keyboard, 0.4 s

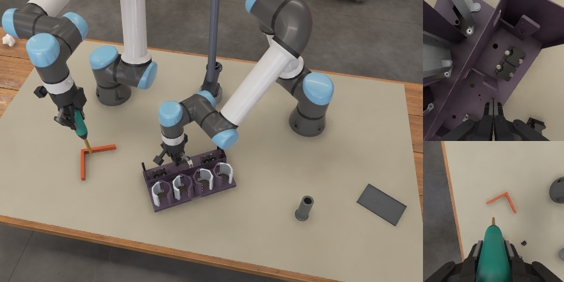R -409 916 746, 2 100 0, 27 -1 96, 36. L -126 1206 782, 0 100 -1, -78 0 63, 0. Camera 2011, 0 81 59, 100 0 0

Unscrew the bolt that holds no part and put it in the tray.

R> x9 L> d1 q28
